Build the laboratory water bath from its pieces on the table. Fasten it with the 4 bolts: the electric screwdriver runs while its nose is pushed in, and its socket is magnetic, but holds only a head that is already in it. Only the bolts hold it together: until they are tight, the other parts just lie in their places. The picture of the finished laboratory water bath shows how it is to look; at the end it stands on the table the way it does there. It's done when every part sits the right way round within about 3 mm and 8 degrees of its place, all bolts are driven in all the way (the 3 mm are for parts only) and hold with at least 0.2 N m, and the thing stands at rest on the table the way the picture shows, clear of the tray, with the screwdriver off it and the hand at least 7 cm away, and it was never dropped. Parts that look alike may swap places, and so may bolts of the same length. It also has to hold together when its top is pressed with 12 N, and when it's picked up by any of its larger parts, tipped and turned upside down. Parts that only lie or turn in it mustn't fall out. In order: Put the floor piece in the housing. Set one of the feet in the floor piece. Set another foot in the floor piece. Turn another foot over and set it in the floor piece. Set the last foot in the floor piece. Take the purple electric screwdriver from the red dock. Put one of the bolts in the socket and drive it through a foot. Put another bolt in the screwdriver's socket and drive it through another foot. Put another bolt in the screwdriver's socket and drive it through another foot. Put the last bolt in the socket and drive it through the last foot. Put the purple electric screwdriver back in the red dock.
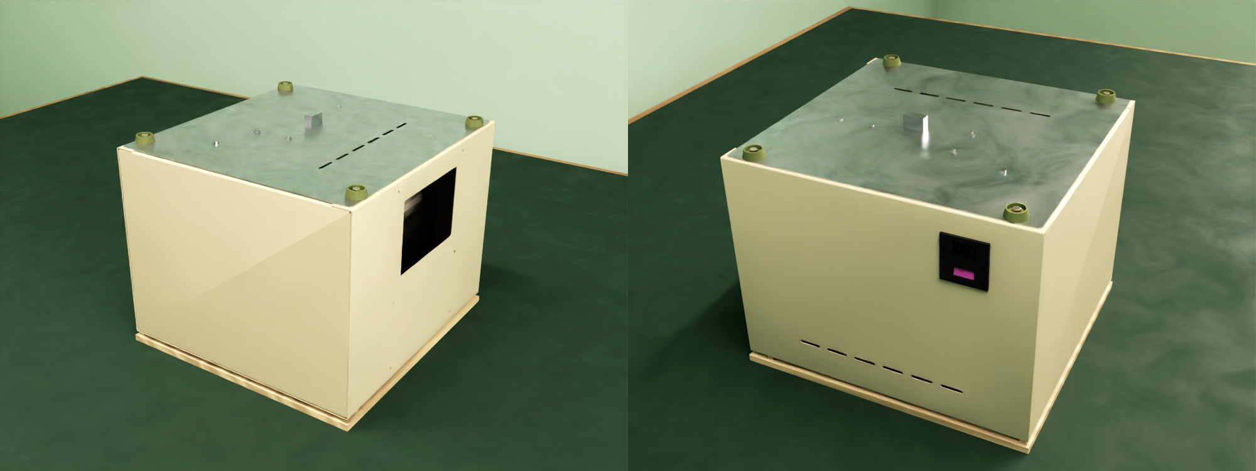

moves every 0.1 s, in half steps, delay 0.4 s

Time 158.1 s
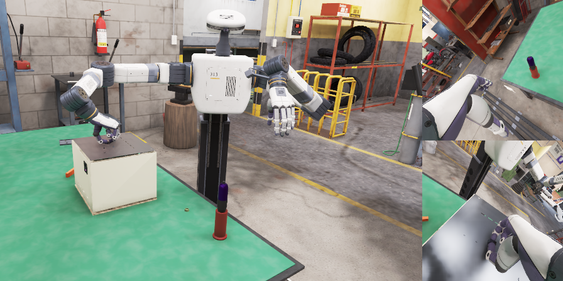C519 R409613549504600505585494552000t518535607i519552609m507545562r490543556l478541551e387555610 L559580525500600501490499600096t515512623i521394624m504394625r487393622l472396602e615575591

hold
hold
hold
hold
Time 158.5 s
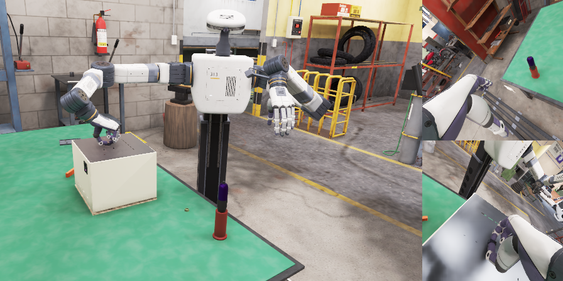C519 R409614549504600505586494551000t518535607i519552608m507545562r490543556l478541551e387555610 L559580525500600501490499600096t515512623i521394624m504394625r487393622l472396602e615575591

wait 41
Rt502522487i505479482
R500506500t501511494i502488492
Rt500499500i500499500
Rt500498500i500502500
Rt500496500i499505500
Rt500495500i499509500m500499503r500498502l500499501
Ri499509499m500498507r500499504l500499503
Rt500496501i499507500m500499508r500498507
Rt500496501i499504500m500499507l501499505
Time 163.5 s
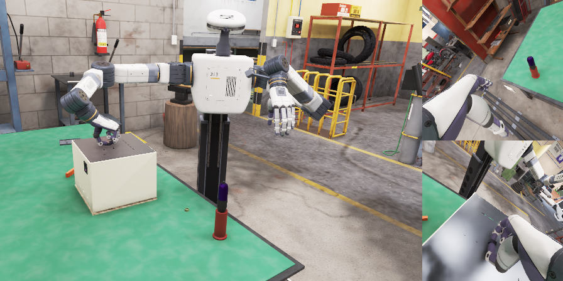C519 R409614549504600505586494551002t518533606i519554608m507545562r490543556l478541551e387555610 L559580525500600501490499600096t515512623i521394624m504394625r487393622l472396602e615575591

R499502498t499493501m500500505r500500504
Rr500500502l500500503
R499500498t500494501r500500502l500500502
R499498498l500500502
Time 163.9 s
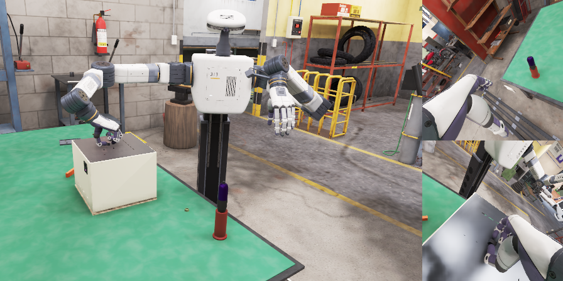C519 R409614549504600505586494552008t518530606i518563608m507543570r490541561l478540554e387555610 L559580525500600500490499600096t515512623i521394624m504394625r487393622l472396602e615575591

R499494498t500498500r500500502
R499486498t500500501r500499501
R500474500t500504500m500500501l501499501
R502464504t500506500e498484505
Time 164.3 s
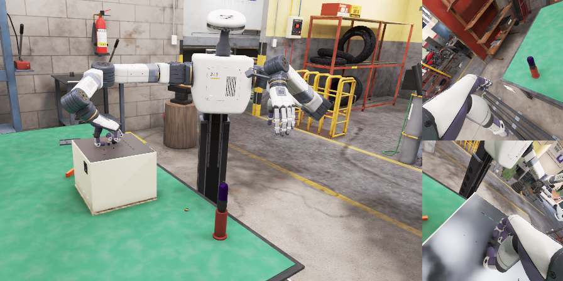C519 R409614549504600505586494551015t517523606i517565608m507543574r490541565l478540558e387555610 L559580525500600500490499600096t515512623i521394624m504394625r487393622l472396602e615575591

R502470504
R501484502
hold
hold
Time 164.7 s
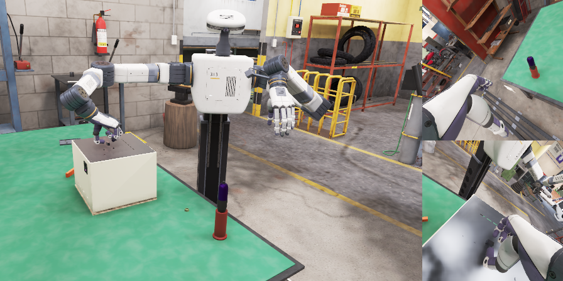C519 R409611549504600505586494552014t517525607i517565608m507543574r490540566l479539559e387555610 L559580525500600501490499600096t515512623i521394624m504394625r487393622l472396602e615575591

hold
hold
hold
hold
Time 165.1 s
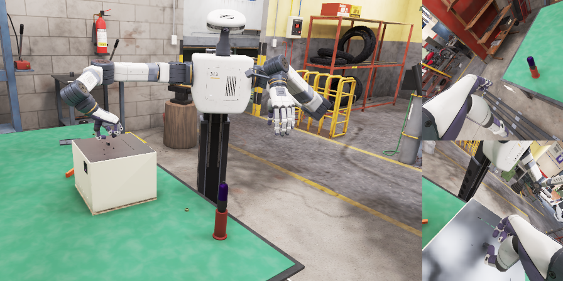C519 R409608549504600505586494551010t517529606i517565608m507543574r490540566l479539560e387553610 L559580525500600501490499600096t515512623i521394624m504394625r487393622l472396602e615574591

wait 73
R500492500500502500500
R501476497500508500500
R512462493497516499500
R533458486497526499500
R556464479495534498500
R577478471495538498500
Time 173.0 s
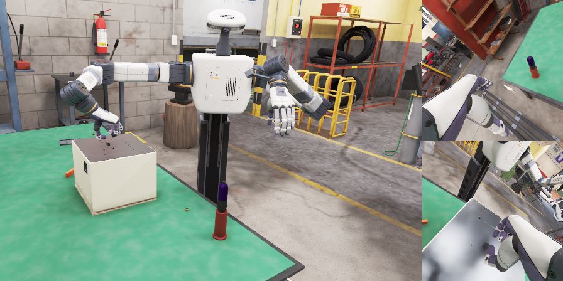C519 R409606549504600505587494550010t517529606i517565608m507543574r490540566l479539560e387553611 L559580525500600501490499600096t515512623i521394624m504394625r487393622l472396602e615574591

R588492466495540498500i500501500
R591498463495540498500e500494500
R591498463495540498500t500499500 Le499502498
R592496462493540499500e506490493
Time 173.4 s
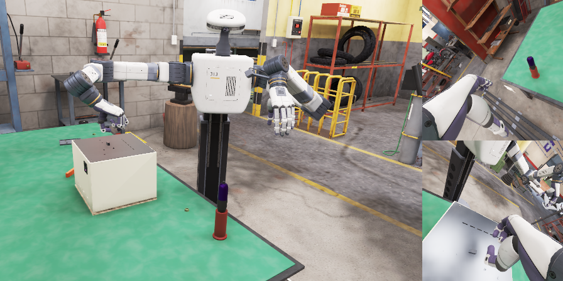C519 R419599545505600501595495531010t517529606i517565608m507543574r490540566l479539560e386552613 L559580525500600501490499600096t515512623i521394624m504394625r487393622l472396602e615574591

R596496460493542499500
R597494458491542499500
R593504459493540499500i500501500
R590508461494540500500
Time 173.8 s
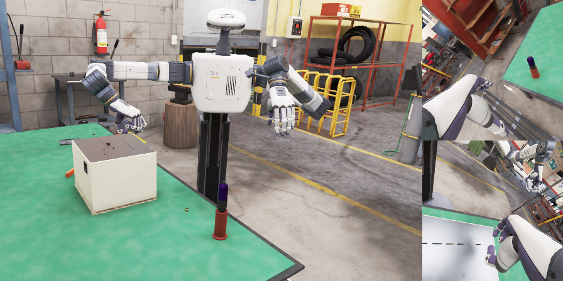C519 R437599538505600496600495504011t517528606i517565608m507543574r490540566l479539560e386551612 L559580525500600501490499600096t515512623i521394624m504394625r487393622l472396602e615575590

R585514465494540500500t500499500e522482469
R583516470493540503500
R580522473493540503500
R576532475493542503500
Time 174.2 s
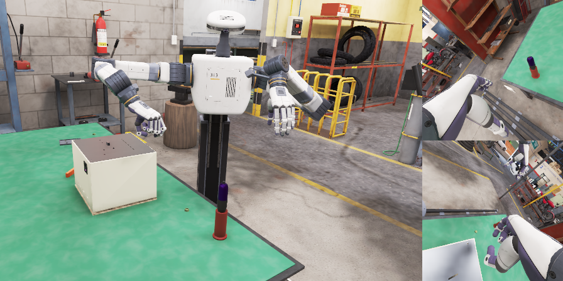C519 R455599529503600491597495476012t517528606i517566608m507543574r490540566l479539560e390549607 L559580525500600500490500600096t515512623i521394624m504394625r487393622l472396602e615575590

R572546475493540503500
R566560477493540505500
R559570480495538504500
R548576485495536504500
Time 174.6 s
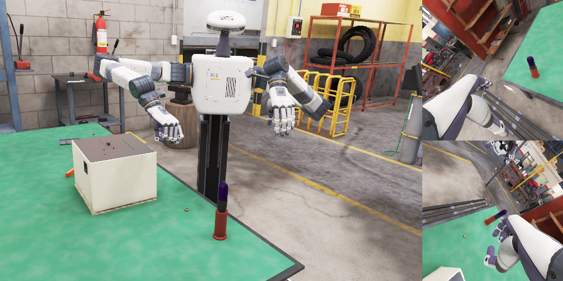C519 R469602524498599488588496453012t517527606i517566608m507543574r490540566l479539560e394545602 L559580525500600501490499600096t515512623i521394624m504394625r487393622l472396602e615575590

R536586487495534504500
R525596487495534504500e543548456
R514606488495532504500
R507616491497530503500
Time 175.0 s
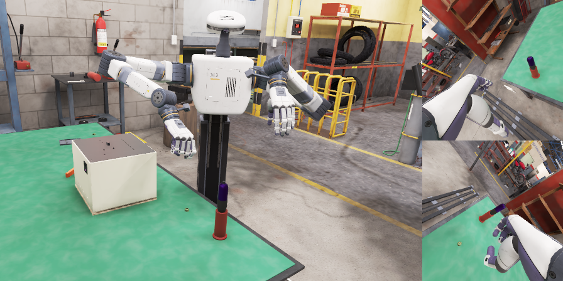C519 R481613519492599486573496432012t517527606i517566608m507543574r490540566l479539560e403542592 L559580525500600501490499600096t515512623i521394624m504394625r487393622l472396602e615575590

R504620494497528503500e537578474
R506616498498528505500
R504600500498524505500
R501570502499518503500
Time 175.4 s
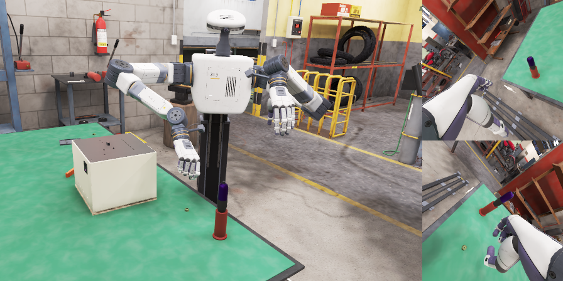C519 R485635517486598486554496416012t517527606i517566608m507543574r490540566l479539560e413555582 L559580525500600501490499600096t515512623i521394624m504394625r487393622l472396602e615575590

R494544502498512501500
R496518502
R498506501
hold
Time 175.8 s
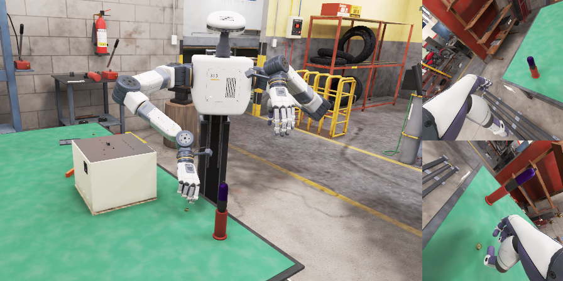C519 R486655517481597488539497408012t517527606i517566608m507543574r490540566l479539560e420568578 L559580525500600501490499600096t515512623i521394624m504394625r487393622l472396602e615575590

hold
hold
hold
hold
hold
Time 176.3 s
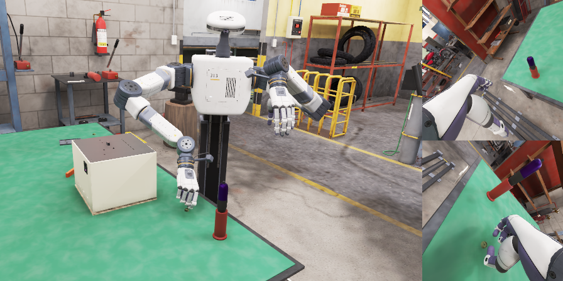C519 R485658517481597488537496407012t517527606i517566608m507543574r490540566l479539560e421570578 L559580525500600501490499600096t515512623i521394624m504394625r487393622l472396602e615575590

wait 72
R499504503
R498512505
R498520510
R498526510
R499524507
R499518503
R497510499
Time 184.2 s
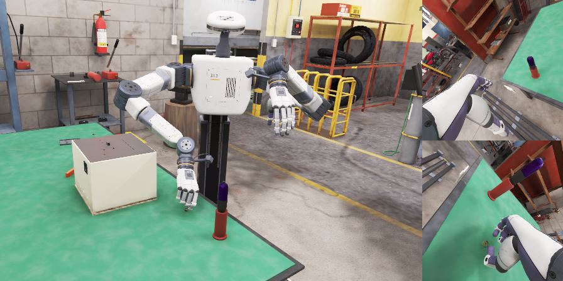C519 R485660518481597488537496407012t517527606i517566608m507543574r490540566l479539560e421571579 L559580525500600501490499600096t515512623i521394624m504394625r487393622l472396602e615575590

R497508499
R498506501
hold
hold
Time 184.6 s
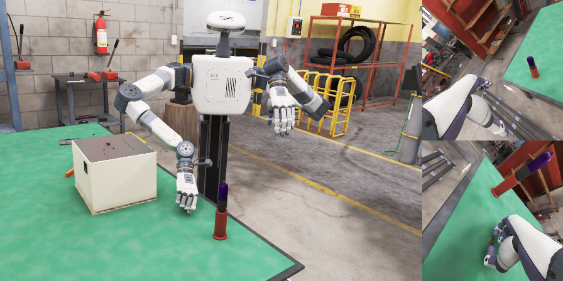C519 R485663519481597488537496407012t517527606i517566608m507543574r490540566l479539560e421574579 L559580525500600501490499600096t515512623i521394624m504394625r487393622l472396602e615575590

hold
hold
Ri499501500
hold
Rt501499501
Ri500501500
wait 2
Rt501504501i501495500
hold
Rt500504500i500495500
Ri500495500
Rt500502500i500495500
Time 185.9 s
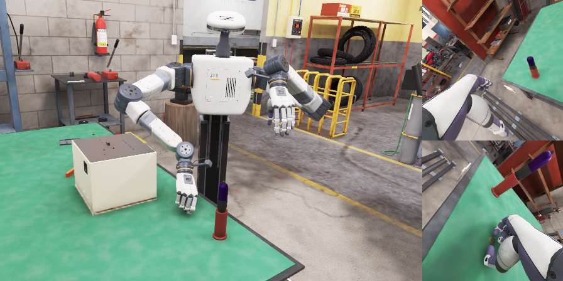C519 R484664518481597488537496407012t517528606i517567608m507543574r490540566l479539560e421574579 L559580525500600500490500600096t515512623i521394624m504394625r487393622l472396602e615575590

Rt500502500i500495500
Rt500503500i500495500
Rt500499500i500499500
Rt501502498i501497498m500500498r500500499l500501499
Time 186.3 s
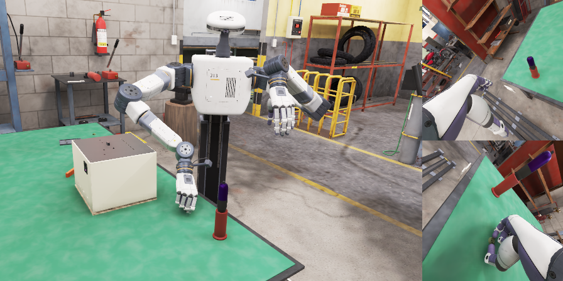C519 R484664518481597488537496407005t517532606i518560608m507543574r490540566l479539560e421574579 L559580525500600501490499600096t515512623i521394624m504394625r487393622l472396602e615575590

Rt501503498m500500497r500500497l500500497
Rt501504498i501496498m500500497
Rm500500497r500500497l501500497
Rt500503499m500500497r500500497l501501497
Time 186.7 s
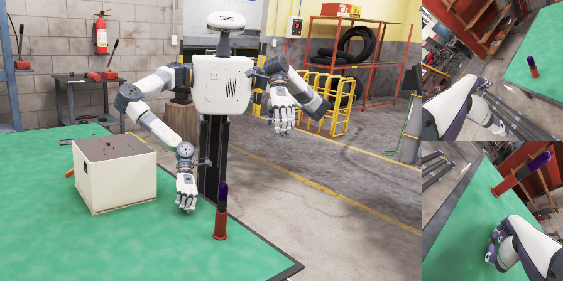C519 R484664518481597488537495407004t517532606i518559608m507543574r490540566l479539560e421574579 L559580525500600500490500600096t515512623i521394624m504394625r487393622l472396602e615575590

Rm500500497
Rm500500497r500500497l500500498
R500506500m500500497r500501498l500500498
Rm500500497r500501498l500501498
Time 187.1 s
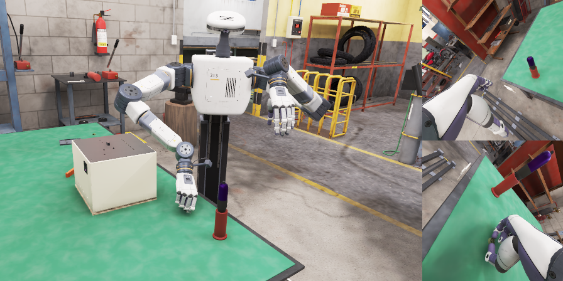C519 R484664518481597488537495407004t517533606i519559608m507543570r490540562l479539556e421574579 L559580525500600500490500600096t515512623i521394624m504394625r487393622l472396602e615575590

Rm500501498
Rr499501499l500501499
Rm500501499
Rr500501499
Rr500501499
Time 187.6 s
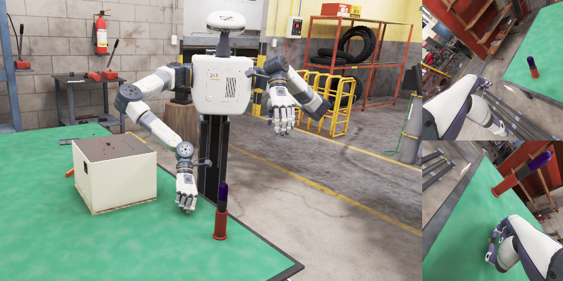C519 R484664518481597488537495407004t517533606i519559608m507544565r490541558l479541553e421574579 L559580525500600500490500600096t515512623i521394624m504394625r487393622l472396602e615575590

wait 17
Rt501503498
hold
hold
hold
hold
hold
hold
hold
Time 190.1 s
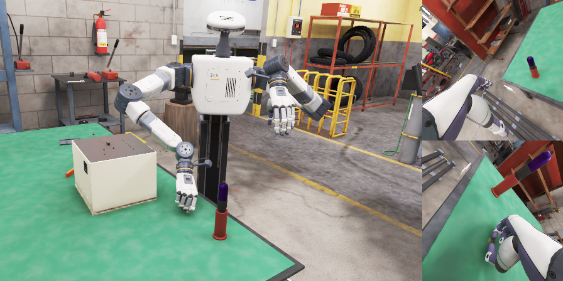C519 R484664518481597488537495407004t517533606i519559608m507545564r490542557l479541552e421574579 L559580525500600500490500600096t515512623i521394624m504394625r487393622l472396602e615575590

Rt501503499
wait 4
R500504500
R501492502
R501474502
R503448501e490464498
R505426502t500503498
R506412504
R503402503
R497398503e480438508
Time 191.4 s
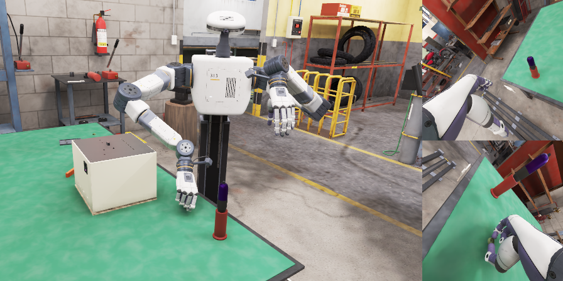C519 R485659519481597488537496407004t518533607i519559608m507545564r490542557l479541552e419571579 L559580525500600501490499600096t515512623i521394624m504394625r487393622l472396602e615575590

R491396504
R482402508501500502500
R475406513
R462416522e457454537
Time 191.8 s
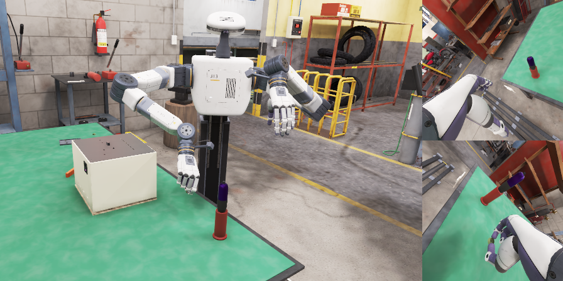C519 R485640519481597488537495407004t518533607i519559608m507545564r490542557l479541552e416560580 L559580525500600501490499600096t515512623i521394624m504394625r487393622l472396602e614575590

R448426530
R435436538
R428438541
R423444545
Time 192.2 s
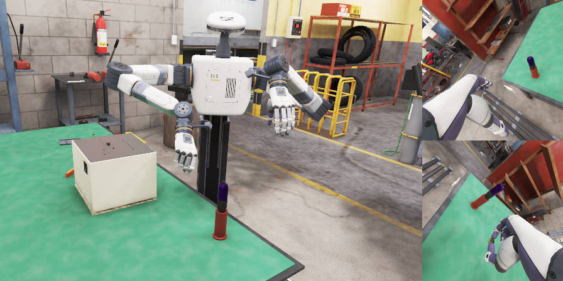C519 R481623521480597488537496407004t518533607i519559608m507545564r490542557l479541552e411553584 L559580525500600501490499600096t515512623i521394624m504394625r487393622l472396602e614575590

R420450546e436492585
R419456544
R422464541
R438492532
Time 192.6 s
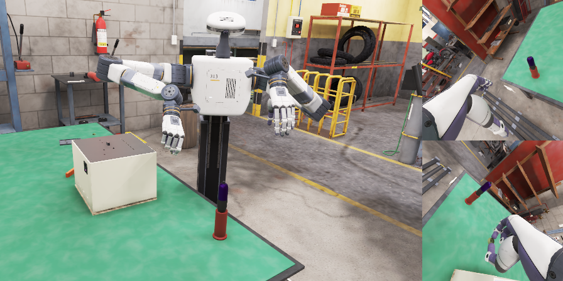C519 R466609530480597487537496407004t518533607i519559608m507545564r490542557l479541552e395547599 L559580525500600501490499600096t515512623i521394624m504394625r487393622l472396602e614575590

R457520522
R479538511
R492540506
R499528503501500502500
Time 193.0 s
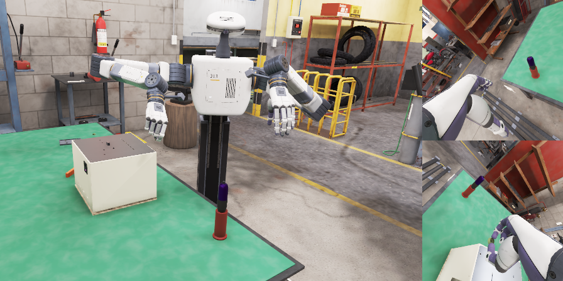C519 R451602538480597488537496407004t518533607i519559608m507545564r490542557l479541552e385548616 L559580525500600500490500600096t515512623i521394624m504394625r487393622l472396602e614575590

hold
hold
R500500500
hold
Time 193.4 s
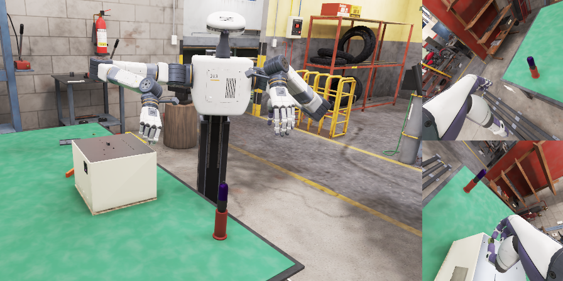C519 R448609540480597488537496407004t518533607i519559608m507545564r490542557l479541552e383551619 L559580525500600501490499600096t515512623i521394624m504394625r487393622l472396602e614575590

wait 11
Rt499503498
hold
hold
Rt500503498
hold
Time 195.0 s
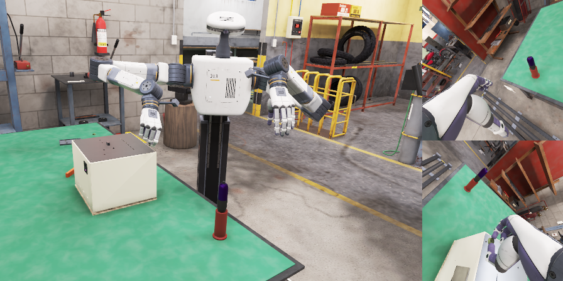C519 R448609540479597488537497407004t518533607i519559608m507545564r490542557l479541552e383551619 L559580525500600501490499600096t515512623i521394624m504394625r487393622l472396602e614575590

hold
hold
hold
hold
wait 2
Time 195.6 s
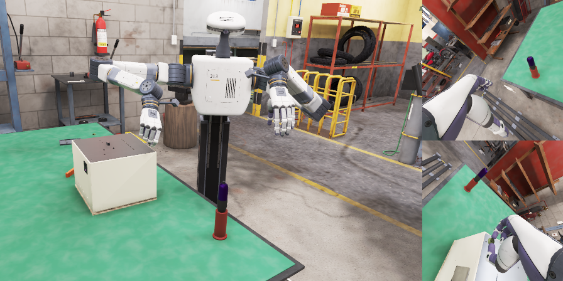C519 R448609540479597488537497407004t517533606i519559608m507545564r490542557l479541552e383551619 L559580525500600501490499600096t515512623i521394624m504394625r487393622l472396602e614575590

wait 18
R499506498
R498512496
R500516496t501503498
R500514496
R499512498
R500510500t500503498
hold
R501504502
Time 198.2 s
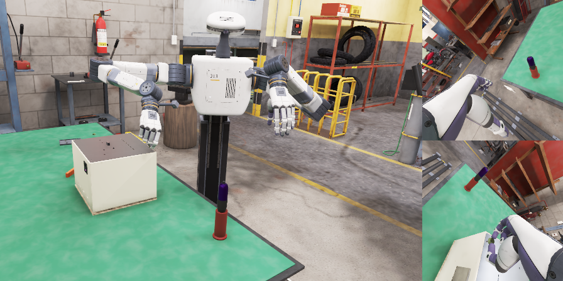C519 R448611540479597488537497407004t517533606i519559608m507545564r490542557l479541552e384552618 L559580525500600501490499600096t515512623i521394624m504394625r487393622l472396602e614575590

hold
R500502500
hold
hold
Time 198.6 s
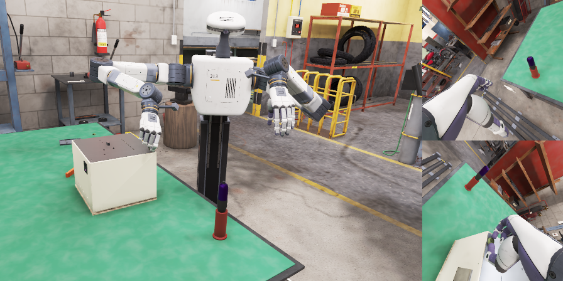C519 R448613539479597488537496407004t518533606i519559608m507545564r490542557l479541552e384552618 L559580525500600501490499600096t515512623i521394624m504394625r487393622l472396602e614575590

hold
hold
hold
R500502500
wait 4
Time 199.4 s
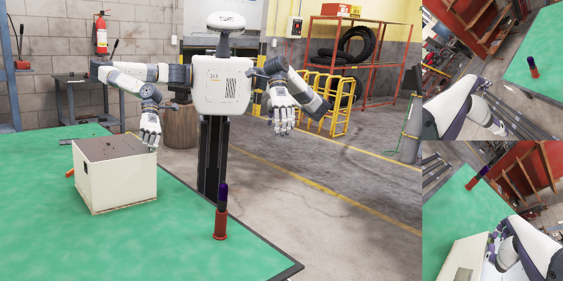C519 R448614539479597488537496407004t518533606i519559608m507545564r490542557l479541552e384552618 L559580525500600501490499600096t515512623i521394624m504394625r487393622l472396602e614575590

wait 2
Rt500502499i500497499
Rt500501500i500499500
Rt500498500i500502500
Rt500497501i500503500
hold
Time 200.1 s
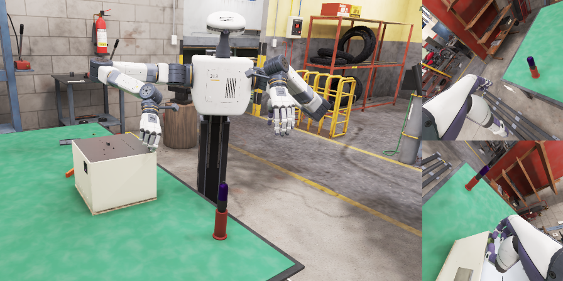C519 R448614539479597488537497407004t518533606i519559608m507545564r490542557l479541552e384552617 L559580525500600501490499600096t515512623i521394624m504394625r487393622l472396602e614575590

Rt500499500i500502500m500500502r500499502l500499501
Rt499496500i499505500m500499505
Rm500500506r500497503l501498503
Ri499504500m500500506r500498504l500499505
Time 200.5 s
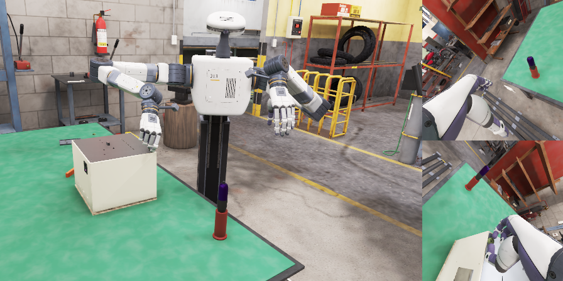C519 R448614539479597488537497407007t518531607i518561608m507545564r490542557l479541552e384552617 L559580525500600501490499600096t515512623i521394624m504394625r487393622l472396602e614575590

Rm500500505r500500506
Rl500500503
R500496500r500501503
R500490500l501500502
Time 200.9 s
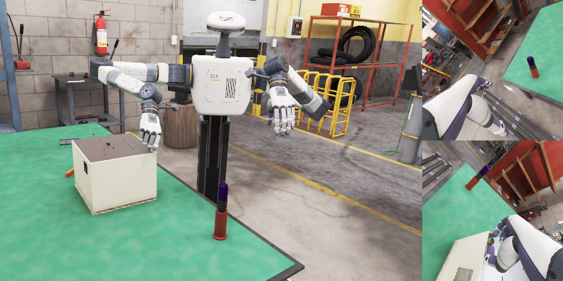C519 R448614539479597488537497407012t517528607i518565608m507544569r490540559l479540553e384552617 L559580525500600501490499600096t515512623i521394624m504394625r487393622l472396602e614575590

R499484498e499490503
R499480498t500500499l500500501
R499474498
R502474499
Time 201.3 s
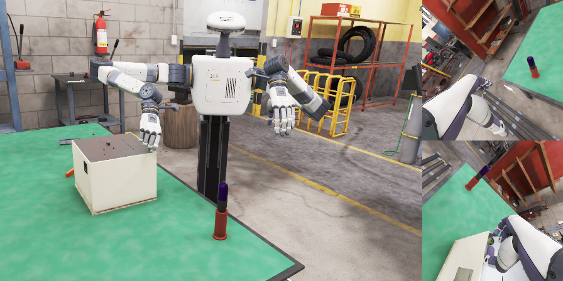C519 R448614539479597488537497407014t517527607i517567608m507544574r490540565l479539558e384552618 L559580525500600501490499600096t515512623i521394624m504394625r487393622l472396602e614575590

hold
R500496500
hold
hold
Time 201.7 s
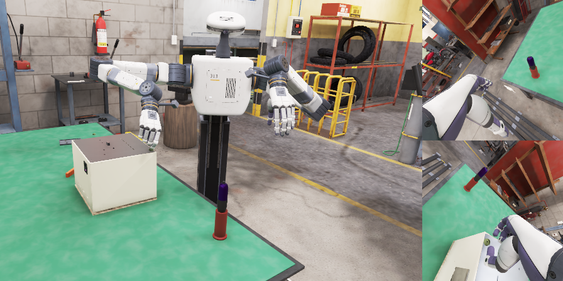C519 R448609539479597488537496407014t517527606i517567608m507544574r490540566l479539559e384550618 L559580525500600501490499600096t515512623i521394624m504394625r487393622l472396602e614575590

R500500500
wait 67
R500490500
R498478501
R498470501
R500470500
